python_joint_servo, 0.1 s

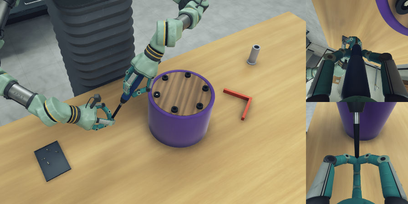R joints 51 45 -76 81 -75 54 -153, 507 -145 129, 7 77 -63, 83 -39 -39, 0, tips 0 -7 133, 7 4 133, -6 3 133. L joints 63 18 -66 88 -123 86 90, 517 -66 255, -3 -59 -81, 57 66 -49, 22, tips 0 20 146, 19 -12 147, -12 -6 144. Torso joints 485. Base. Camera 1130 -340 973, -56 34 -76, 51 86 0
right.servo_j([0.892, 0.792, -1.334, 1.406, -1.315, 0.948, -2.671])
right.gripper.move(0.000)
right.move_thumb(0.000, -0.007, 0.133)
right.move_index(0.007, 0.004, 0.133)
right.move_middle(-0.006, 0.003, 0.133)
left.servo_j([1.100, 0.306, -1.144, 1.527, -2.151, 1.498, 1.572])
left.gripper.move(0.022)
left.move_thumb(0.000, 0.020, 0.146)
left.move_index(0.019, -0.012, 0.147)
left.move_middle(-0.012, -0.006, 0.144)
torso.move(0.485)
base.move(0.000, 0.000, 0.000)

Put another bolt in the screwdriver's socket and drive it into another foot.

right.servo_j([0.893, 0.792, -1.335, 1.408, -1.316, 0.947, -2.668])
right.move_thumb(0.000, -0.003, 0.130)
right.move_index(0.001, 0.000, 0.129)
right.move_middle(-0.001, 0.000, 0.129)
left.servo_j([1.121, 0.320, -1.159, 1.529, -2.109, 1.483, 1.405])
left.gripper.move(0.007)
left.move_thumb(0.000, -0.002, 0.133)
left.move_index(-0.010, 0.008, 0.125)
left.move_middle(0.011, 0.005, 0.127)
